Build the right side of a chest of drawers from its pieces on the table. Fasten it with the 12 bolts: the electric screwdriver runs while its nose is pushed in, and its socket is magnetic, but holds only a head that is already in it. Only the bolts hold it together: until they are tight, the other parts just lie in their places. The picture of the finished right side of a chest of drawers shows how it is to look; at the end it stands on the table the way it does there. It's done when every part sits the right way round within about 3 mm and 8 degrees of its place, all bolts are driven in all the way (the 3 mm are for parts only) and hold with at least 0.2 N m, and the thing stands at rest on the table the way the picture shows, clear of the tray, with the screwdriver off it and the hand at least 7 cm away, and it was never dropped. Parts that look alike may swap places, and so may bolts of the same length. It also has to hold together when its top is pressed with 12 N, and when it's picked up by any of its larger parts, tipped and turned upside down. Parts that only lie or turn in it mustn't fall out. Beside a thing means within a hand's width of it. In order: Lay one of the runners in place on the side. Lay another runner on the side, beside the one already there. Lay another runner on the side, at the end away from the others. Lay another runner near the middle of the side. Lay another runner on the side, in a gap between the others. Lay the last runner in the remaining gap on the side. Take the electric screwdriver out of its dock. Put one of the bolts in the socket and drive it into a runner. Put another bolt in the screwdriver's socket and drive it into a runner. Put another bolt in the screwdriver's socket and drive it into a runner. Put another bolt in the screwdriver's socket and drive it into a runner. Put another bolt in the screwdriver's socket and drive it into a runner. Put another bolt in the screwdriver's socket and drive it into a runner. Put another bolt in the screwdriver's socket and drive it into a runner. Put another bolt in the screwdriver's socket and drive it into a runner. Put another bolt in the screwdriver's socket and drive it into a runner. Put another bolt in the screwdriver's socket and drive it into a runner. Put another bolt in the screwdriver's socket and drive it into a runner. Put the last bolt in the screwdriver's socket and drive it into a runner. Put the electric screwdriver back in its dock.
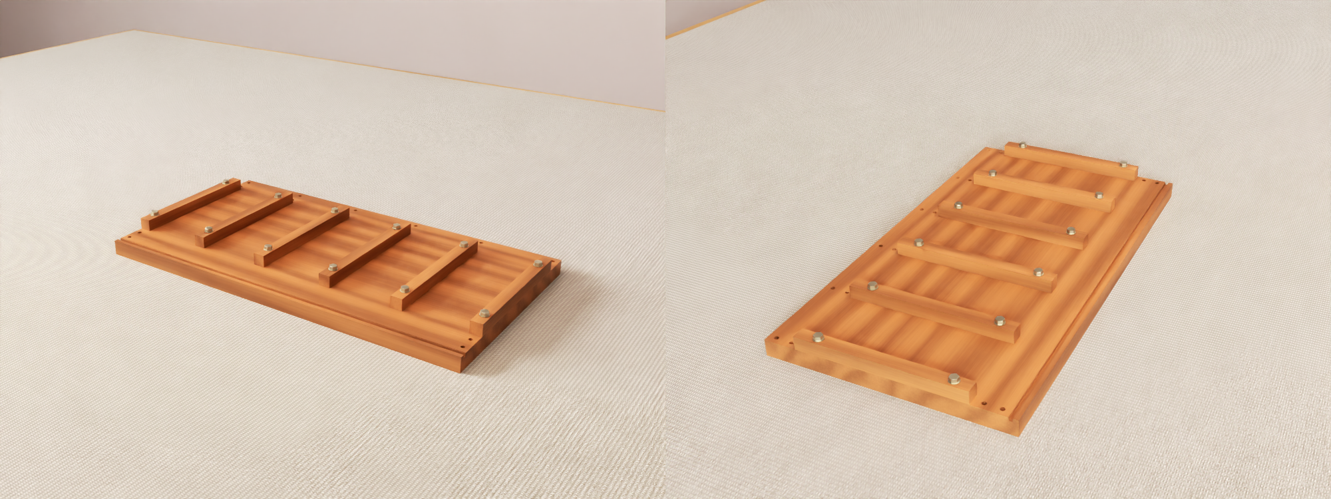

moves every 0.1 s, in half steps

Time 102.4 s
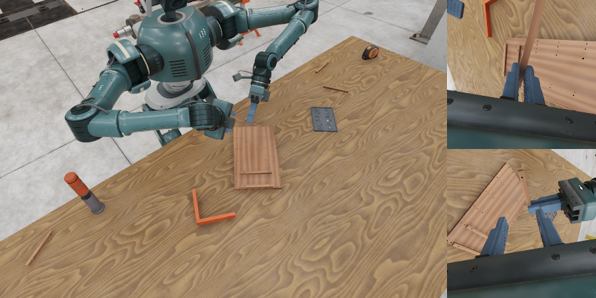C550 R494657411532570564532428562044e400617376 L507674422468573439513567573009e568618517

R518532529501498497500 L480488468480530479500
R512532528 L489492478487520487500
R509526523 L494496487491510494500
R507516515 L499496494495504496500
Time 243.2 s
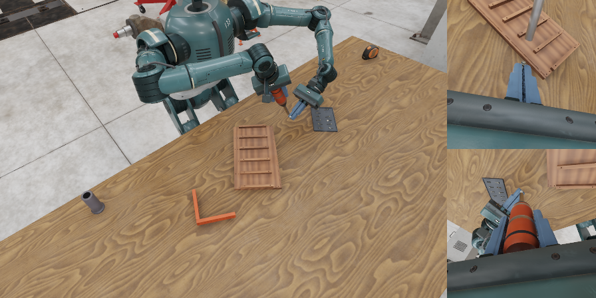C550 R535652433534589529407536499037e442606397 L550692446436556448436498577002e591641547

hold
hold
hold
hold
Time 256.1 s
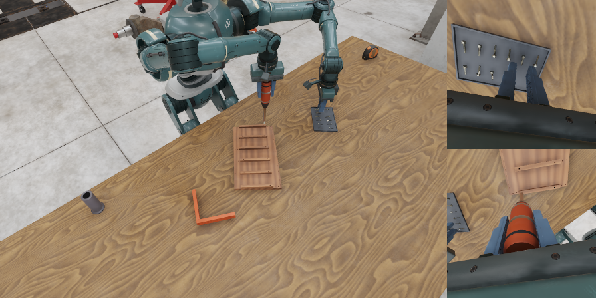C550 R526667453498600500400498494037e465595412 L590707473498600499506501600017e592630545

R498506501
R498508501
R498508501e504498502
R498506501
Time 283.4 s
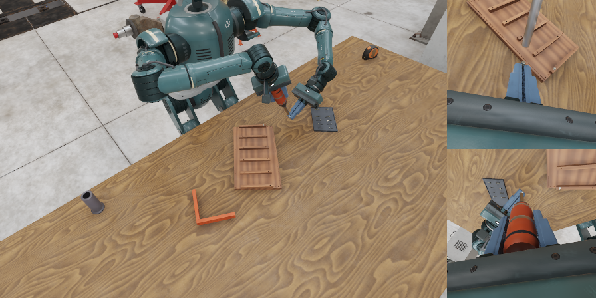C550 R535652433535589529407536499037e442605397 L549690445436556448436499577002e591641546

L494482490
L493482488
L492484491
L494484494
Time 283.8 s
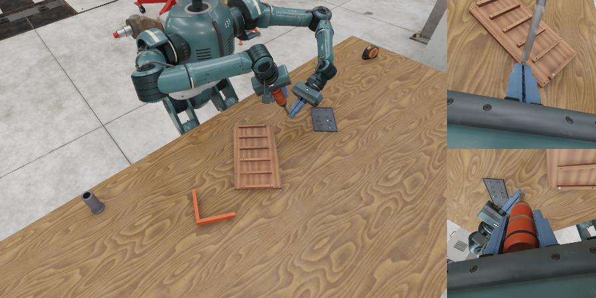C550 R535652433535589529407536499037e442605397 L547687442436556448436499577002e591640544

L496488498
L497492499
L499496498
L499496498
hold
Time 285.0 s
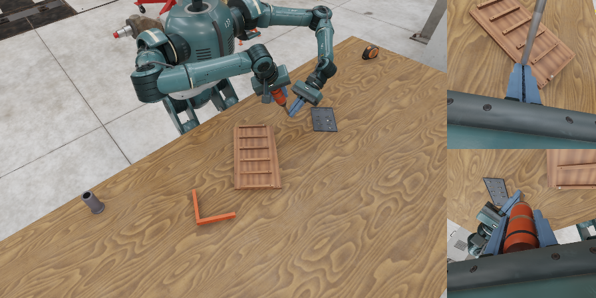C550 R535652433535589530407537499037e442605397 L547685442436557448436499577002e591639544

R500502500497498499500
R500500500496492498500
R501500502491482494500
R501500502484464489500
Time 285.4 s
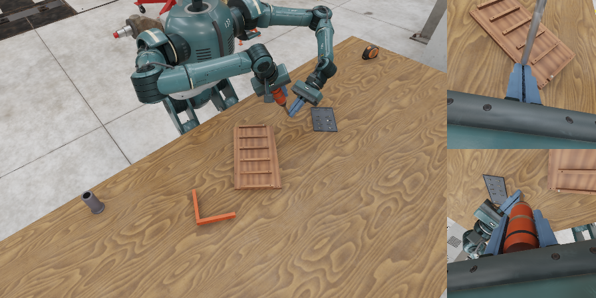C550 R535652433535589529409540488037e442605397 L547685442436557448436499577002e591639544

R501502502478448483500
R500502500474438481500e502512496 L499500498
R500500500470432478500
R501498502469428477500
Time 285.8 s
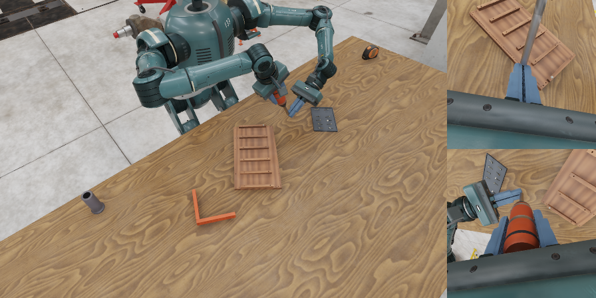C550 R535652432535589527433545440037e442608396 L547685442436556448436499577001e591639544

R499498503472432477500
R500496500476438480500
R500496500480448482500e502506499 L500498500
R500498500486462488500
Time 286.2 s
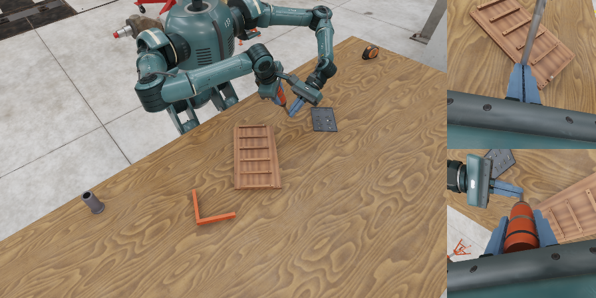C550 R535652432536589527472538412037e443611395 L547685442436556448436499577001e591639544

R501498502491478494500
hold
R498498501499498498500
R498498501
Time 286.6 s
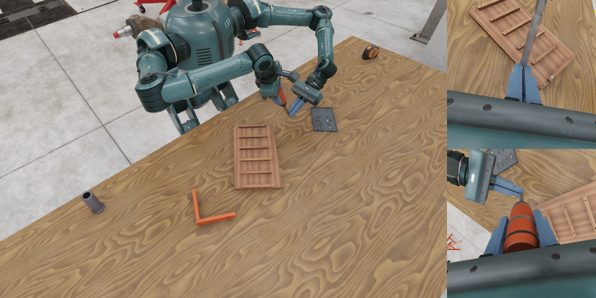C550 R535652432537589527478536409037e443612395 L547685442436556448436499577002e591639544

hold
hold
hold
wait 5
L498502501500500500515
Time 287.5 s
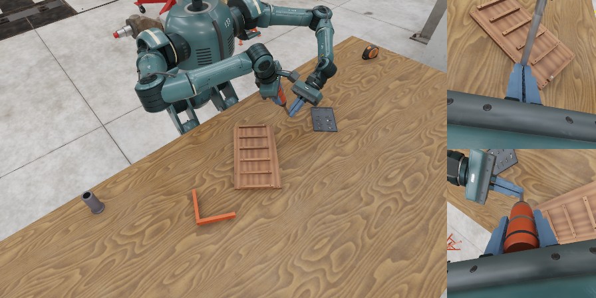C550 R535652432537589527478536409037e443612395 L547685442436556448436499577002e591639544

hold
hold
hold
L503500501
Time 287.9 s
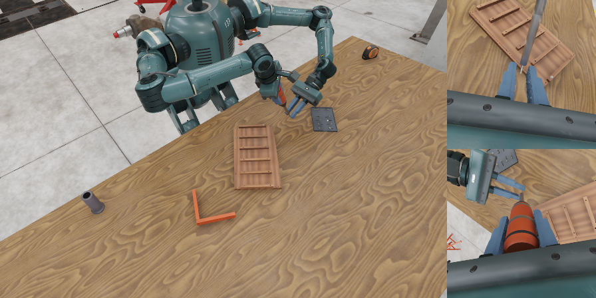C550 R535652433537589527478536409037e443612395 L547685442436556448436499577017e591639544

L507498503
L512494509
L520490518501500497500
L532488525501502495500
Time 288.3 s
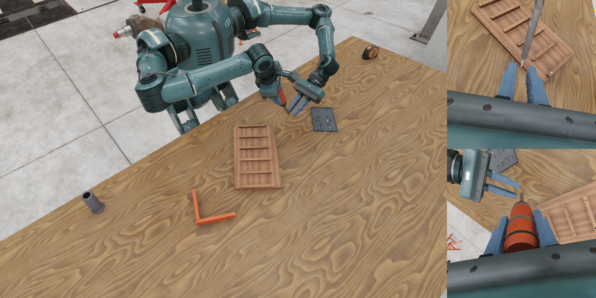C550 R535652433537589527478536409037e443612395 L550684445437557448436499577017e591639546

L541492524501508486500
R498498501501500502500 L546502521501512478500
R494500501500506504500 L545514517504518467500e503478493
R487502506501512506500 L547522511505522457500
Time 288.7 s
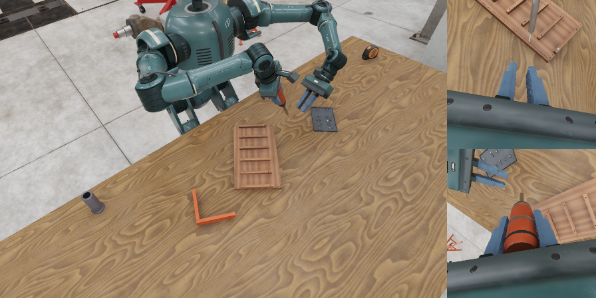C550 R534653433535590526474536410036e443611395 L560685449444570456446510584017e591635548

R475506513502522515500 L546524507505526455500
R465508519504534521500 L549528508508528455500
R460510527503542524500 L547526509511530456500
R455510530502548527500 L547524509512532458500
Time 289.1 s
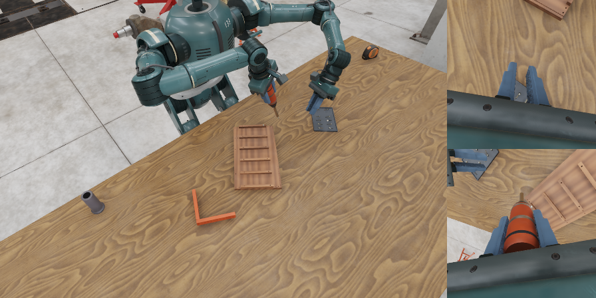C550 R526655437527594519446531422036e442607396 L571691451462588471471518594017e592632542

R451510535501550528500e502458515 L546524510513534459500
R448512538501552528500 L548526510514534461500
R450512537498552524500 L549526512517534462500
R451510532496552524500 L548526513518532464500
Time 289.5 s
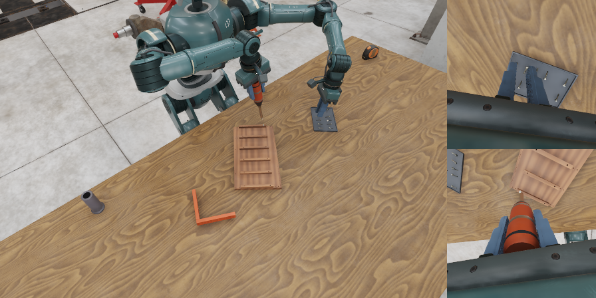C550 R515658445513599510416517449036e443599399 L582697454484598489500511599017e592630535

R453508531495554522500 L538528509517528471500e496490467
R454510533494552520500 L530532507513522478500
R459512529493546519500 L521534504508514486500
R465518524493540516500e516472523 L510534501505506492500
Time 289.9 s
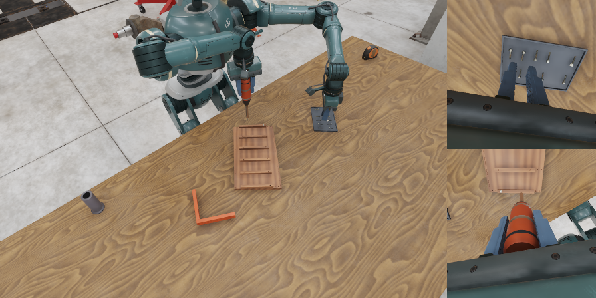C550 R507660451502600503402503479036e446591404 L588702455497600498515502599017e591629529

R474524516495530510500 L503526501
R482526509496518505500 L499516503500500500500
R491520505
R498512501
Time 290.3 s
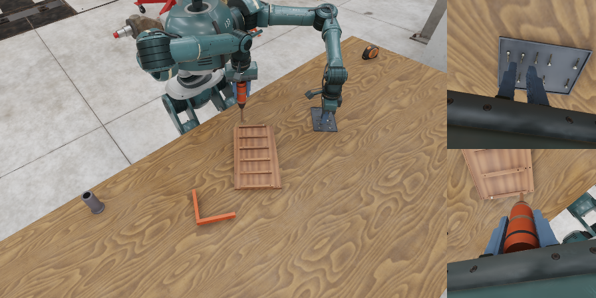C550 R503666453497600500400497494037e448589406 L589707456498600499516501599017e591631528

R500506500
hold
hold
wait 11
R499500503
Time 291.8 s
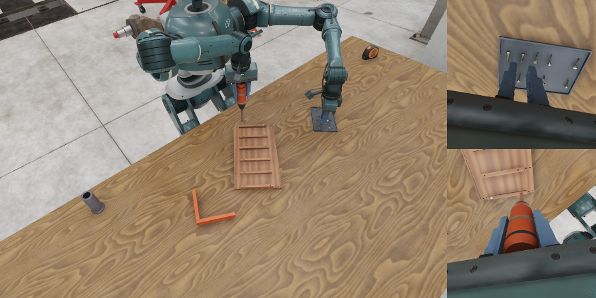C550 R503667453497600500400497494036e448590406 L589706456498600499516501599017e591631528

R499502503
R499506503
R499506503
R499508503
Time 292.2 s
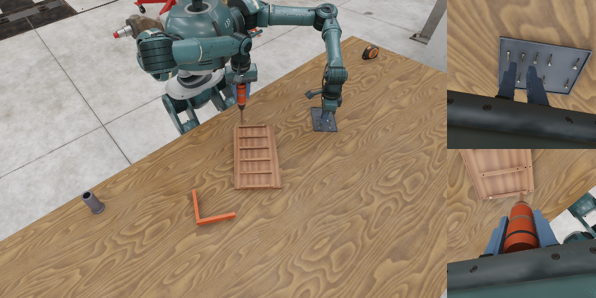C550 R503668454498600500400498494036e449590406 L589706456498600499516501599017e591631528

R500508504
R500506504
hold
R501500502
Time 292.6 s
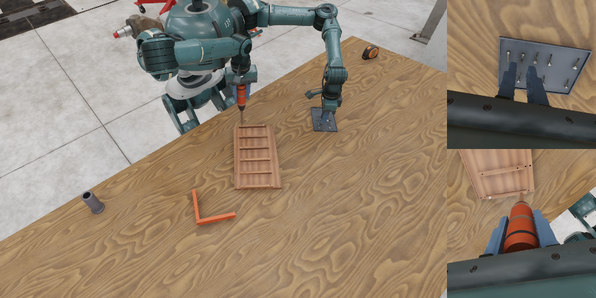C550 R503670454497600500400497494036e450591406 L589706456498600499516501599017e591631528

R501500502
R501502502
hold
hold
R500500500
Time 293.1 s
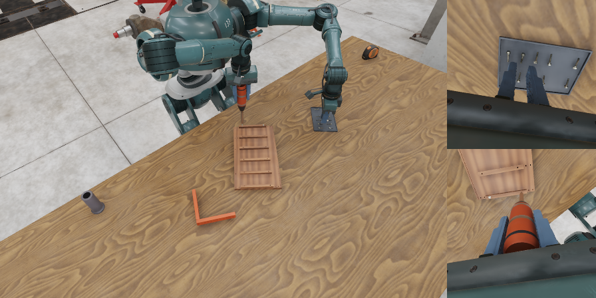C550 R503670455497600500400497494036e451591406 L589706456498600499516501599017e591631528

hold
R499502498
R497502499
R498502501
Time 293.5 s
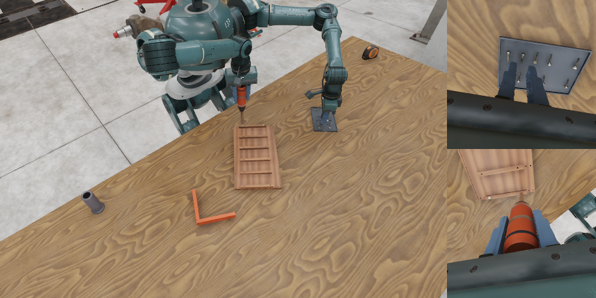C550 R503671455498600500400498494036e451591406 L589706456498600499516501599017e591631528

R498504501
R500504500
R502504499
hold
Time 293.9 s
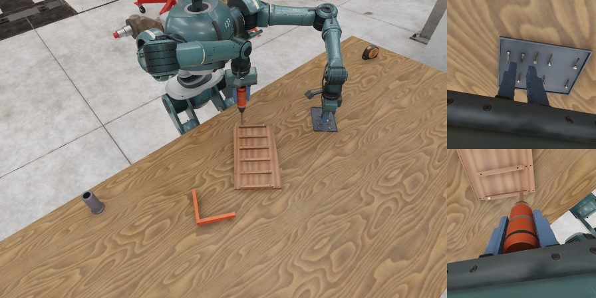C550 R503672455498600500400498494036e451592406 L589706456498600499516501599017e591631528

R500502500
R500500500
hold
hold
R500500500
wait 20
R500504500
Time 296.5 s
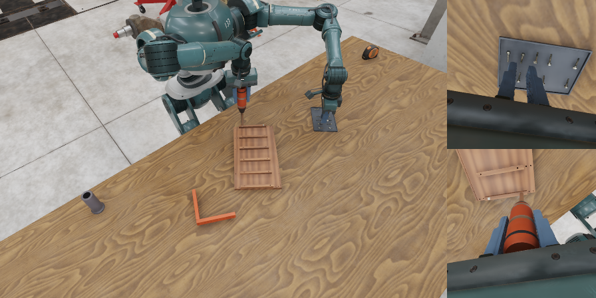C550 R503673455498600500400498494036e451592406 L589706456498600499516501599017e591631528

R502506499
R500508500
R500508500
R500508500
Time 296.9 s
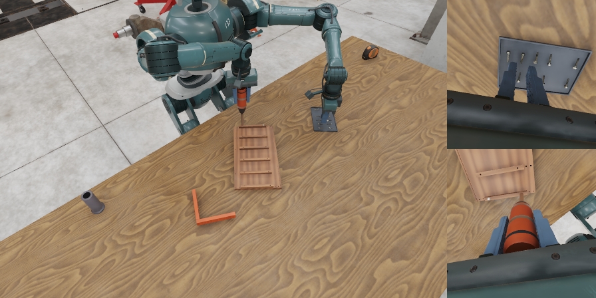C550 R503674455497600500400497494036e452593406 L589706456498600499516501599017e591631528

R500508500
hold
hold
R500508500
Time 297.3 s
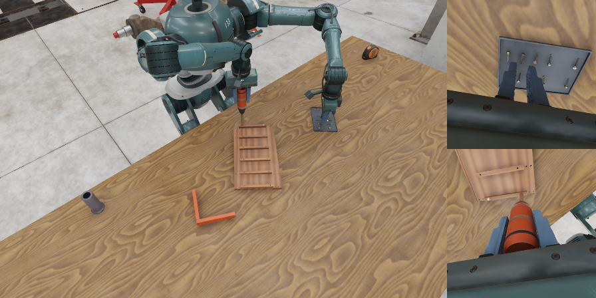C550 R503674455497600500400497494036e452593406 L589706456498600499516501599017e591631528

hold
hold
hold
R500508500
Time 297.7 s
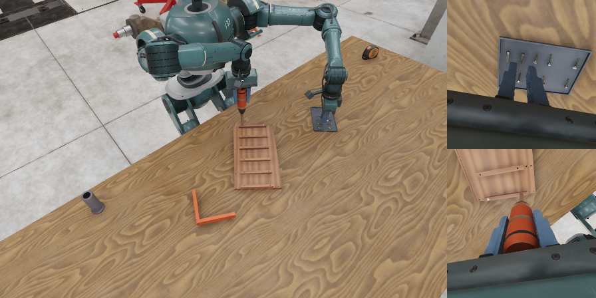C550 R503674455497600500400497494036e452593406 L589706456498600499516501599017e591631528

hold
hold
R501506502
R501508502
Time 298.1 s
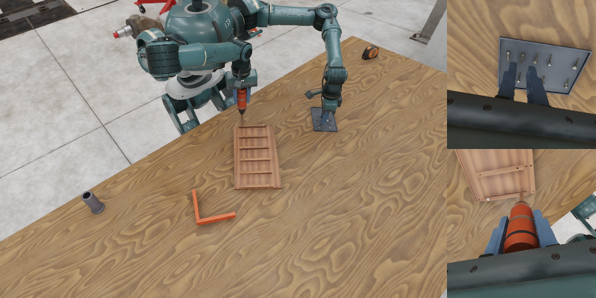C550 R503674455497600500400497494036e452593406 L589706456498600499516501599017e591631528

hold
R500508500
R498508501
hold
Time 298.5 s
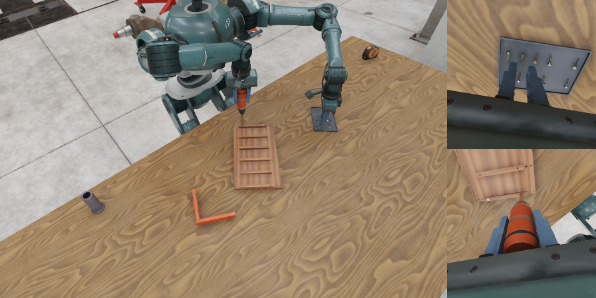C550 R503675455498600499400497494036e452593406 L589706456498600499516501599017e591631528

hold
hold
hold
hold
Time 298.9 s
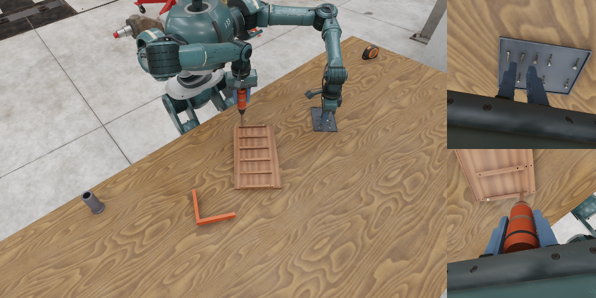C550 R503675455498600499400498494036e452593406 L589706456498600499516501599017e591631528

R497506499
hold
L499500498500500500493
R500508500 L499504498
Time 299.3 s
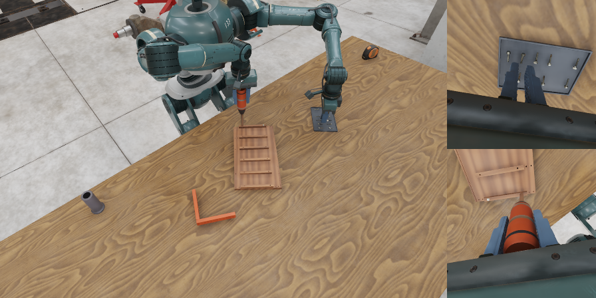C550 R503675455498600500400498494036e452593405 L588706456498600499516501599009e591631528

L499510498
R500508500 L499516498
L497520499
R500508500 L497520499500498500500
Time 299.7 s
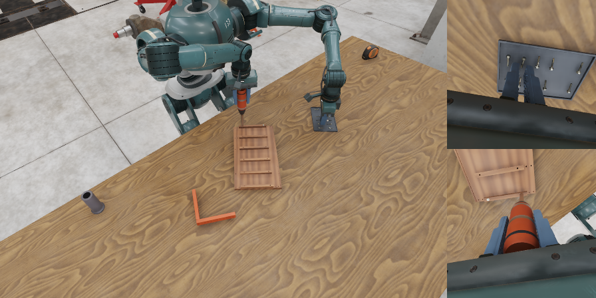C550 R503675455498600500400498494036e452593405 L588710455498600499516501599009e591632527

L500518500
R500508500 L500516500
L502512499
R501508502 L502508499
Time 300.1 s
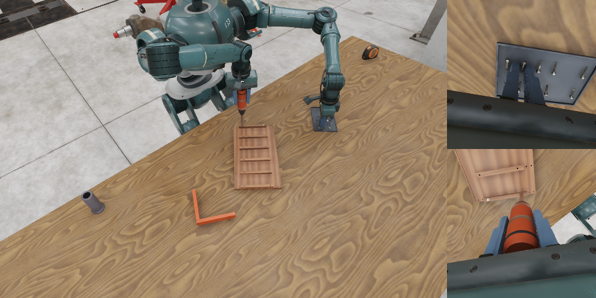C550 R503675455497600500400497494036e452593405 L588713455498600499515501599009e591634527

L500504500
R500506500
hold
hold
